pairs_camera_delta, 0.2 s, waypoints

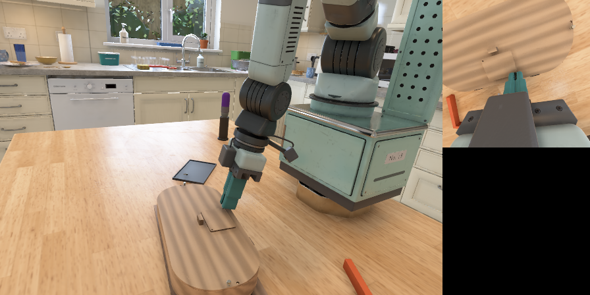R 16 111 558, -29 92 28, -24 -35 90, 5. Camera 370, 7 -94 -35

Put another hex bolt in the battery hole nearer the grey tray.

position x=+0 y=+1 z=+0 rotation rx=+0.1 ry=+0.1 rz=-0.1 grip=+1
